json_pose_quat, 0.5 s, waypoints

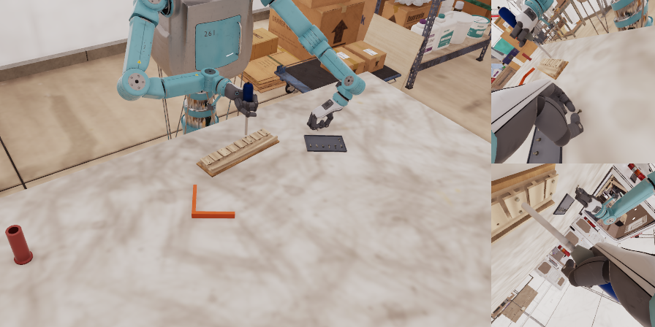R 493 -91 172, 94 -33 -5, 33 94 -1, 0, tips 37 63 103, 19 34 73, 5 33 72. L 522 221 4, 0 0 -100, 22 97 0, 0, tips 18 -36 106, 18 -58 108, 6 -43 74. Base. Camera 1548 -922 1060, -61 47 -64, 57 82 6
{"right": {"position": [0.493, -0.091, 0.172], "rotation": [0.679, 0.116, 0.715, -0.120], "gripper": 0.000, "thumb": [0.037, 0.063, 0.103], "index": [0.019, 0.034, 0.073], "middle": [0.005, 0.033, 0.072]}, "left": {"position": [0.522, 0.221, 0.004], "rotation": [0.001, -0.113, -0.994, 0.000], "gripper": 0.000, "thumb": [0.018, -0.036, 0.106], "index": [0.018, -0.058, 0.108], "middle": [0.006, -0.043, 0.074]}, "base": [0.000, 0.000, 0.000]}

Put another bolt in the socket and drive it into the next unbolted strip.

{"right": {"position": [0.493, -0.091, 0.173], "rotation": [0.677, 0.117, 0.717, -0.120], "thumb": [0.035, 0.066, 0.102], "index": [0.022, 0.046, 0.055], "middle": [0.005, 0.044, 0.057]}, "left": {"position": [0.521, 0.219, -0.006], "rotation": [0.001, -0.111, -0.994, 0.000], "gripper": 0.001, "thumb": [0.018, -0.035, 0.106], "index": [0.018, -0.059, 0.108], "middle": [0.007, -0.044, 0.074]}}
